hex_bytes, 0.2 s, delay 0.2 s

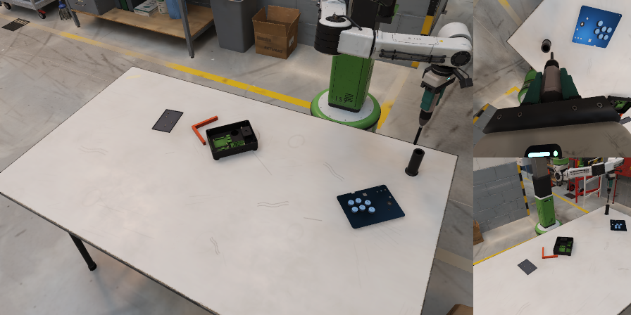R 552 798 939, -1 100 -1, -84 -1 -54, 33. Base. Camera 1897, -7 73 68, 100 9 0

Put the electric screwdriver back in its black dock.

80C7DF864805815818FFF800800800
